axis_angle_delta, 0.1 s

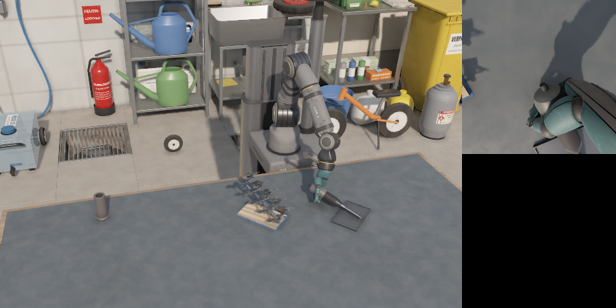R 462 -30 802, 73 -45 -51, -44 25 -86, 0, tips 12 32 103, 17 44 103, 4 41 104. Base. Camera 1726 -732 1843, -82 24 -52, 28 96 1

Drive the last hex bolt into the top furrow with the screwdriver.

position: 0.2 0.2 0.1; rotation: 0.96 0.28 0.03 0.2; thumb: 0.1 0.3 0.0; index: 0.0 -0.4 -0.1; middle: 0.0 0.0 0.0
base: 0.0 0.0 0.0
